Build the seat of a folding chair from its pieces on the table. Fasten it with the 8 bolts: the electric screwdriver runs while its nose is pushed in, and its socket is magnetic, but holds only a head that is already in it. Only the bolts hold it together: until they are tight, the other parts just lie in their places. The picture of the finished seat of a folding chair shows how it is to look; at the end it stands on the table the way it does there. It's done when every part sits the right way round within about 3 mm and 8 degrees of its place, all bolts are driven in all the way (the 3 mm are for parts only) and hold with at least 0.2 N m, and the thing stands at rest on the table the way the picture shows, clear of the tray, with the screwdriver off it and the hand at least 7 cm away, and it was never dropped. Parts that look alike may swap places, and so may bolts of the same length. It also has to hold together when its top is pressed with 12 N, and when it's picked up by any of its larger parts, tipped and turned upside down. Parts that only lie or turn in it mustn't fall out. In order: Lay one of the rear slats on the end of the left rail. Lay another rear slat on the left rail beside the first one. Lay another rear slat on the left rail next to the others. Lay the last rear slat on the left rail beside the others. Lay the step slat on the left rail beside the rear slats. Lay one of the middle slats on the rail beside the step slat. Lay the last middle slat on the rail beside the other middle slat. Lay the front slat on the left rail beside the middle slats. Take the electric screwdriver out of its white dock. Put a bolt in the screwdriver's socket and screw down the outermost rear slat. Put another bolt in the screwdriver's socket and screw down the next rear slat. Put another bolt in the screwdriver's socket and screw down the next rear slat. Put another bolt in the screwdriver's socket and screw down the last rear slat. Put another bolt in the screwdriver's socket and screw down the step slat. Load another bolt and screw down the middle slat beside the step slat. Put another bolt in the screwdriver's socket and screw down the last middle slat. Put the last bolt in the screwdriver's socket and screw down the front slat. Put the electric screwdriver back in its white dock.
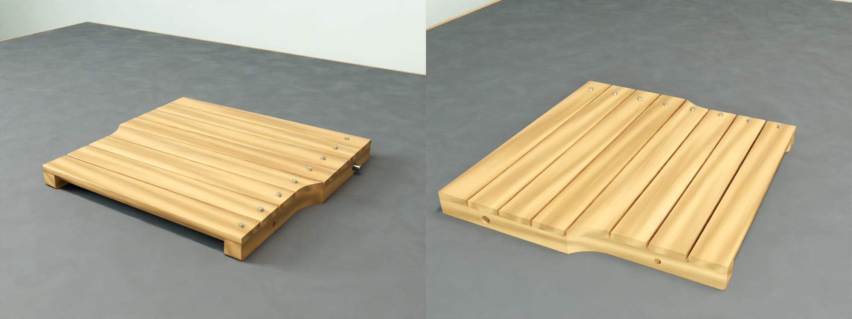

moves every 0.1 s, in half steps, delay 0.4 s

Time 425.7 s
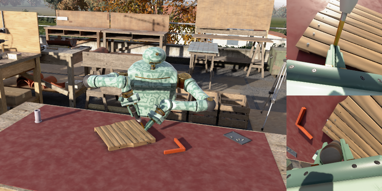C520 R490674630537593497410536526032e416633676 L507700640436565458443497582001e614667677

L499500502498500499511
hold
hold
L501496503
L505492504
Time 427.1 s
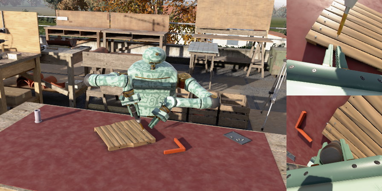C520 R489672626527596490408529525032e421627675 L519697643439568459439492578008e627661682

R498500478489504517500 L603504501526480493500
R499506491495502507500 L605504502526478493500
R498504499 L605502502526476493500
R499500502 L604500503525476493500
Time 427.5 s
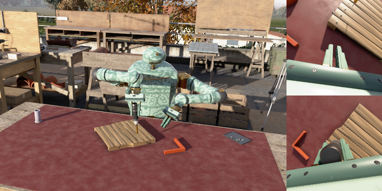C520 R488667614497596471404506528032e434618672 L541698644447577465428480567009e640654694

L604502503523478492500
L603504501523476490500
L603506501523476490500
R499498502499500502500 L604506499522476489500
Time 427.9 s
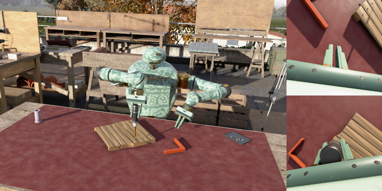C520 R488668612492594468404502529032e436618671 L565699644455585472417472549009e649650707

R499496502 L606504500520474489500
L602502503520474489500
L603500501518474488500
L604500499519474486500e504488512
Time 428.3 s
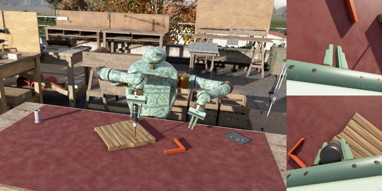C520 R488668612492594468404502529032e436618671 L588700644465591480409471528009e653648716

L604500499519472486500
L604502499517472485500
L604504499515474484500
L603506501515474484500
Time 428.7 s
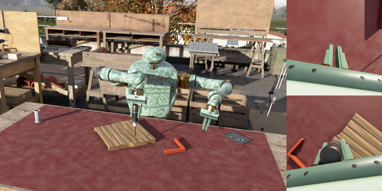C520 R488668612492594467404501529032e436617671 L613701645476597489403477503009e655646720

L596510502512474486500
L583514503510478487500
L559520502506486490500
L538524502505490493500
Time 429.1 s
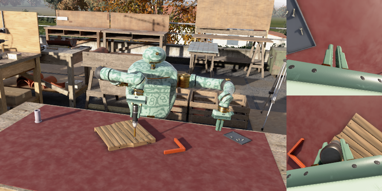C520 R488668612492594467404501529032e436617671 L633702645486599496402486484009e655646721

L519522501
L506514500
L502506501
hold
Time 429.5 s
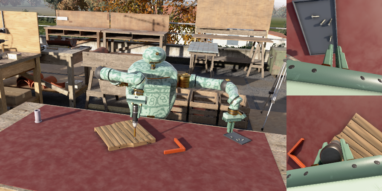C520 R488668612492594467404501529032e436617671 L649706646493600501405494469009e654647720

hold
hold
hold
hold
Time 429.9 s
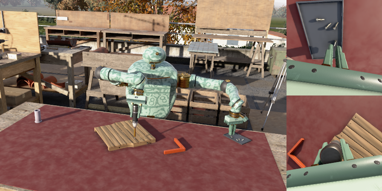C520 R488668612492594467404501529032e436617671 L651709646494600502405495468009e654648719

hold
hold
hold
hold
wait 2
